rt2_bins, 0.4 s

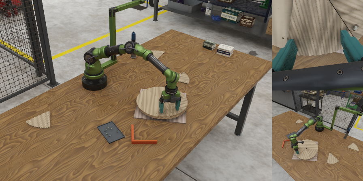R 579 48 60, -1 1 -100, 54 84 1, 87. Camera 1272 -1065 1079, -53 63 -57, 76 65 2

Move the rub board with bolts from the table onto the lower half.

0 127 128 125 128 128 128 0
